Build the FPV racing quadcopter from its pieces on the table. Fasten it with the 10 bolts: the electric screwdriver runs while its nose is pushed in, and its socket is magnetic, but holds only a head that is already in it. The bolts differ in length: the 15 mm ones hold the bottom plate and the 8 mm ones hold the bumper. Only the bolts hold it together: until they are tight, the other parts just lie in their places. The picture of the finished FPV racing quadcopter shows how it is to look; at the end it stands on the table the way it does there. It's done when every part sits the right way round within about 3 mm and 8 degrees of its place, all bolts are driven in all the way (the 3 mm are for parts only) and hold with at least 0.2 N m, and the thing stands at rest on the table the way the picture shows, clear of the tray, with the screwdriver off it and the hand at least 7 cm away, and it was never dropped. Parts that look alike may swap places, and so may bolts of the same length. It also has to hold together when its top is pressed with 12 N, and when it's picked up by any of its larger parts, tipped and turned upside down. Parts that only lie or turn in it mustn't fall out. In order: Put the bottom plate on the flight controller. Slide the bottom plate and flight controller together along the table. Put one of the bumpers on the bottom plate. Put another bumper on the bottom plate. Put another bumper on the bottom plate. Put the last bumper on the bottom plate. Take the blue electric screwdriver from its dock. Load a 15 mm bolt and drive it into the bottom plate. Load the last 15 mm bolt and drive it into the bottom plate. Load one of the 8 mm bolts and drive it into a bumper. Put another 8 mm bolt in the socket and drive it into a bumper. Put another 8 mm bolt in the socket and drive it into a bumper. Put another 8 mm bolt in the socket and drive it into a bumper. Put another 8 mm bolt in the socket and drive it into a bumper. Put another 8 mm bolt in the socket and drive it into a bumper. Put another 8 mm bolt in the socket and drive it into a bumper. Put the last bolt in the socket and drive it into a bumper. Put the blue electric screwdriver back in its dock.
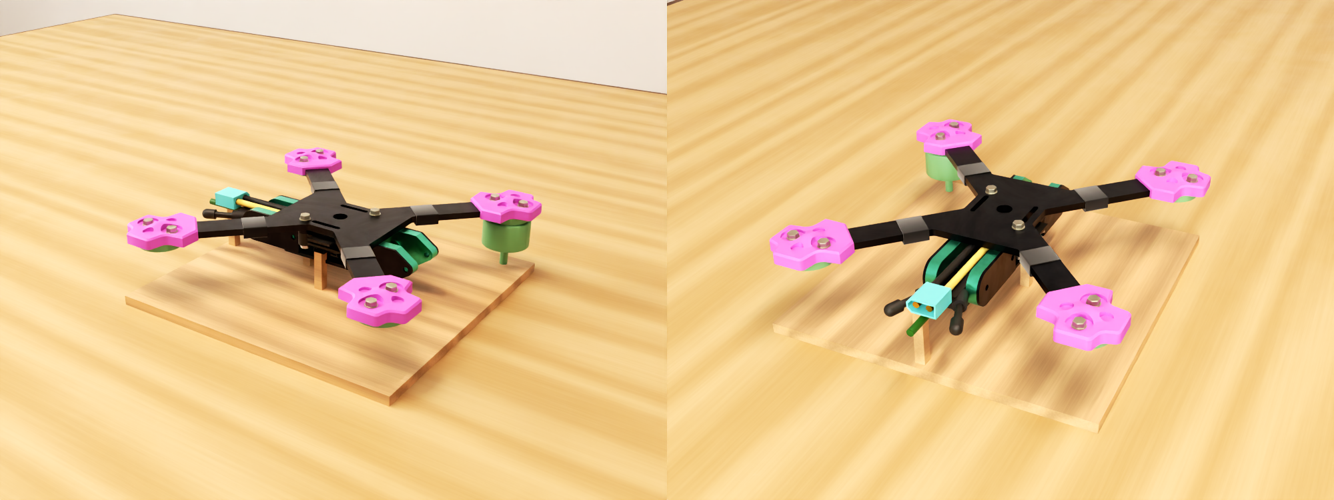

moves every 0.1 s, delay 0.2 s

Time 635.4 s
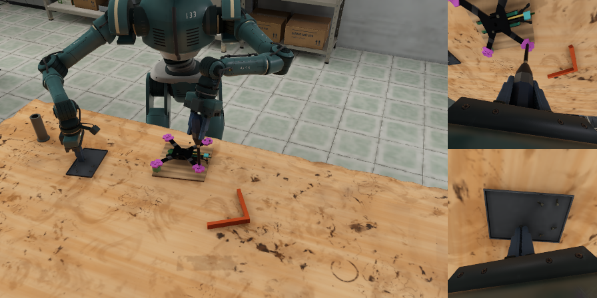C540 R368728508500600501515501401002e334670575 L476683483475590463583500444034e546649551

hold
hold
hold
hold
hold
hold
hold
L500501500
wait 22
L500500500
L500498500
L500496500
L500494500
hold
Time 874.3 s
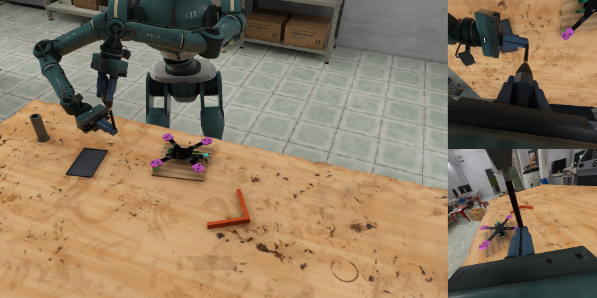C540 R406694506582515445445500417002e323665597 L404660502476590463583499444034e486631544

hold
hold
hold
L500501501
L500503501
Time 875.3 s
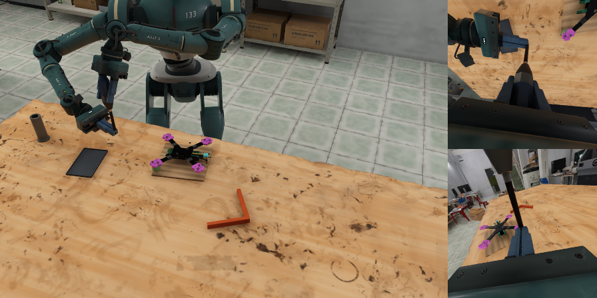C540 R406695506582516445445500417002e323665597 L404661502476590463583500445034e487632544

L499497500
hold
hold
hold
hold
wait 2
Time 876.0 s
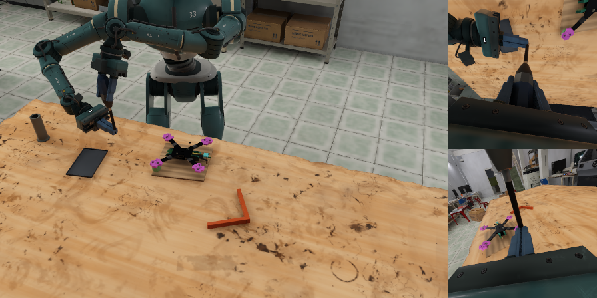C540 R406694506582515445445500417001e323665597 L404660502476590463583499444034e486631544

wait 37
R500500500500500500514
R500500500500500500509
hold
hold
hold
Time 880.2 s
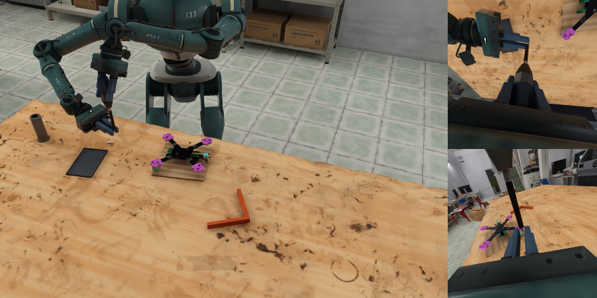C540 R406694506582515445445500417010e323665597 L404660502475590463583500444034e486631544

hold
L500498500
R498500502 L501492501
R495501505 L503487503
R488500509501500501500 L516494510e519497495
R481499513502500504500 L529507518
R482496513505499509500 L538516521
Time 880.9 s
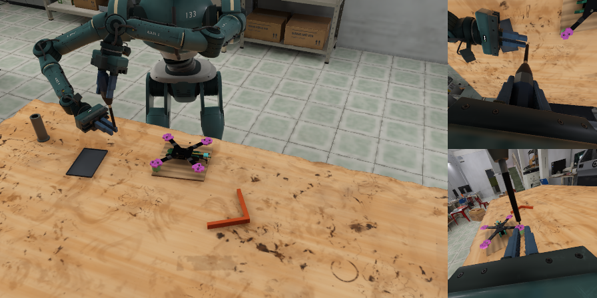C540 R403694508582516445445500417010e322663599 L406657504475590463583500444034e489630543

R485495512509499513500 L539518522
R486494510511500515500 L538517522
R487494509511500516500 L536516523e537512500
R488494508512500517500e498481504 L535516524
R487495508513500519500 L535517525e536512504
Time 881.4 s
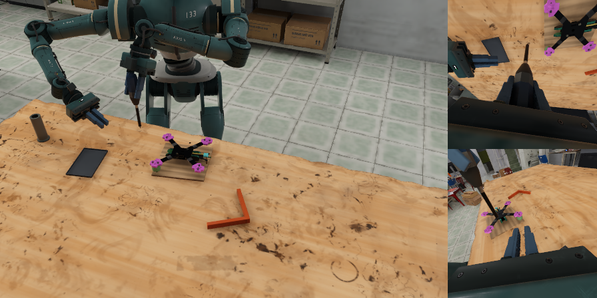C540 R395691514576543451446500416010e317644603 L427666516475589463583500444034e512638540

R485495508514500521500 L533519523
R484491507514501521500 L529517520
R484492509515501522500 L521519515
R484491509515501522500 L510519507
R485490508515500521500 L503515502
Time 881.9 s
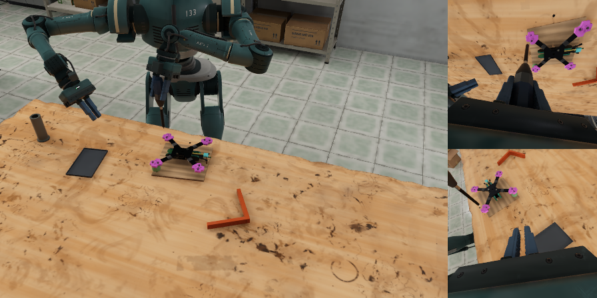C540 R387687519552579467446501416010e318643600 L443676527475589463583500444034e529645543

R485489509515500521500 L501507500
R485489511515500522500e510503467 L500502500
R484489511515500521500
R486489509513500518500 L500499501
R491493506509499513500
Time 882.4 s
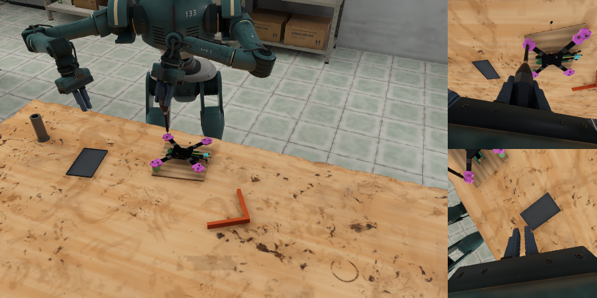C540 R378681524514599491444501417010e323646584 L444681528475590463583500444034e530648544

R496496504506499508500
R499499502
hold
L500499500
hold
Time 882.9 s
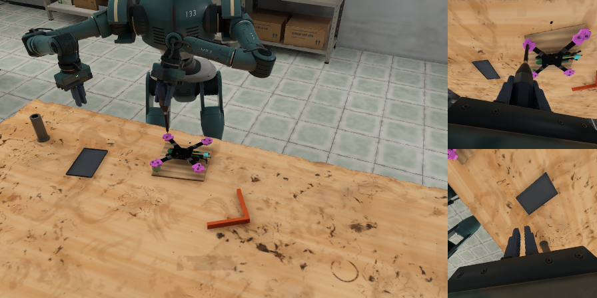C540 R375679526501600501445501417010e326646578 L444681528475590463583500444034e530648544

hold
hold
hold
hold
hold
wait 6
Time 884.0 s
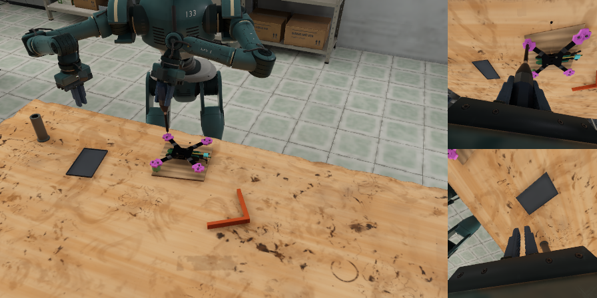C540 R375679526501600501445501417010e326647578 L444681528475590463583500444034e530648544

hold
hold
hold
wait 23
L500500500
L500501500
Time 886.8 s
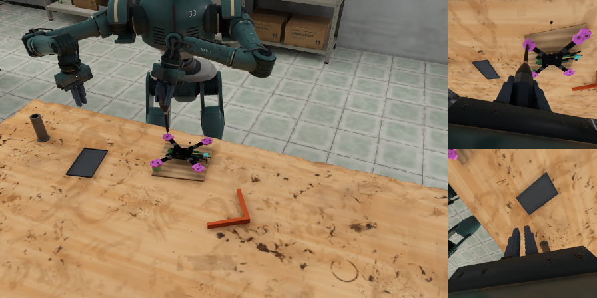C540 R375679526501600501445501417010e326647578 L444681528475590463583500444034e530648544

L501501500
L501501500
L501502501
L500502501
L500502500
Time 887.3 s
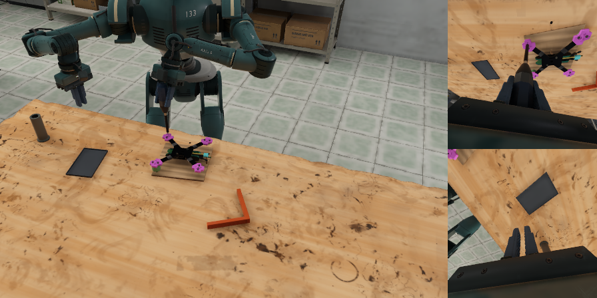C540 R375679526501600501445501417010e326647578 L444682527475590463583500444034e530649544

L500502500
L501502500
hold
L500500501
hold
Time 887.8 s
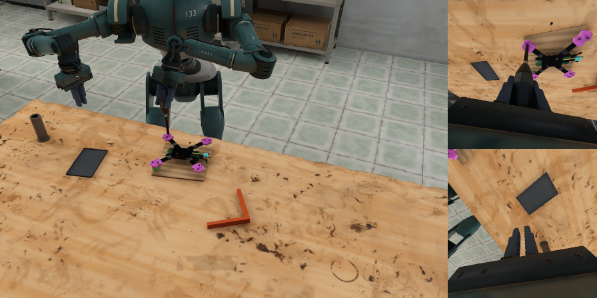C540 R375679526501600501445501417010e326647578 L444683527475590463583500444034e531650544

hold
L500499500
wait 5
L500501500
L500503500
L500504500
L500504500
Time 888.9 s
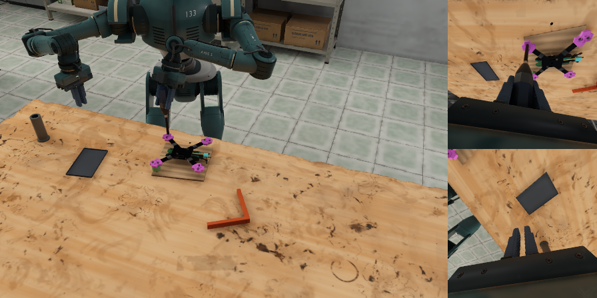C540 R375679526501600501445501417010e326647578 L444684528475590463583500444034e531650544

R500500500 L500505500
hold
hold
hold
hold
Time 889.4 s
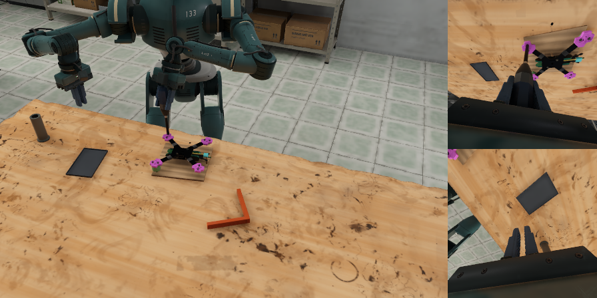C540 R375679526501600501445501417010e326647578 L444685528475590463583500444034e531651545

L501504500
hold
hold
L500503501
hold
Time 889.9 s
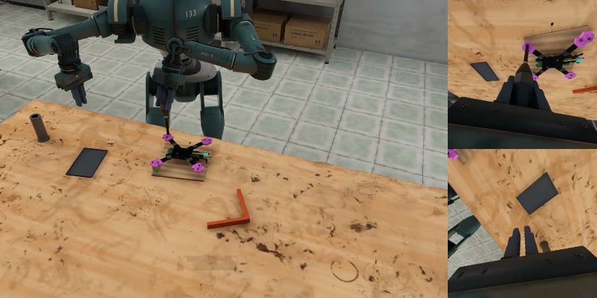C540 R375679526501600501445501417010e326647578 L444685528475589463583500444034e531651545

L501504501
hold
hold
hold
hold
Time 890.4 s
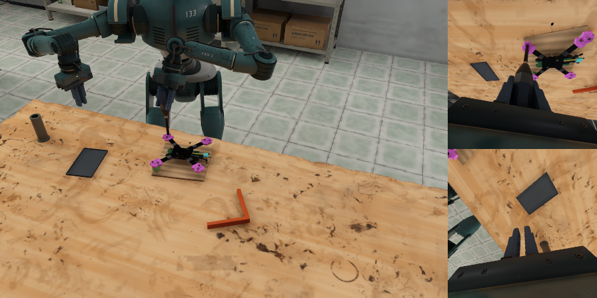C540 R375679526501600501445501417010e326647578 L444685528475589462583500444034e531651545

hold
L501504500
hold
hold
L500504501
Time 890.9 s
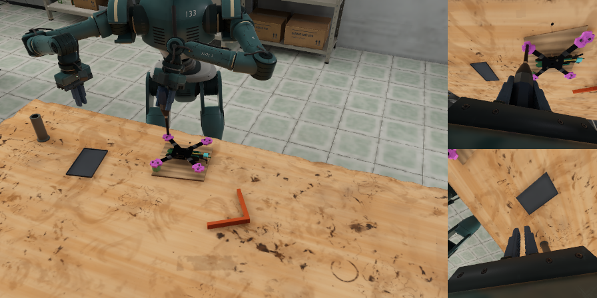C540 R375679526501600501445501417010e326647578 L444685528475589463583500444034e531651545

hold
hold
hold
L501504500
hold
